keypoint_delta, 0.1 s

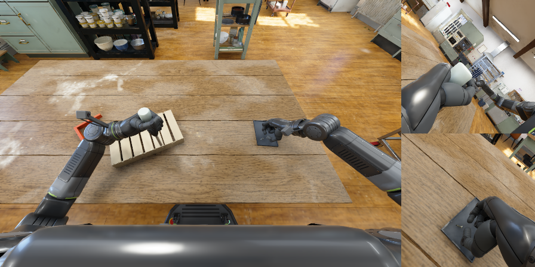R 308 540 325, -16 98 -8, -26 3 96, 2, tips 17 34 106, 18 60 108, 7 43 74, -10 40 66, -21 39 59. L -119 337 233, 86 -10 -50, -48 14 -86, 0, tips 35 -63 103, 20 -37 69, 6 -35 69, -9 -31 64, -22 -30 62. Base. Head 0 53. Camera 1325, 0 85 53, 100 0 0

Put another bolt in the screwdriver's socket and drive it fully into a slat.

R500500500501500496499500504t500500500i500500500m500500499r500500500l500500500 L500501499499501500499501500t499498499i500491487m500488491r499488489l500489485 B500500500
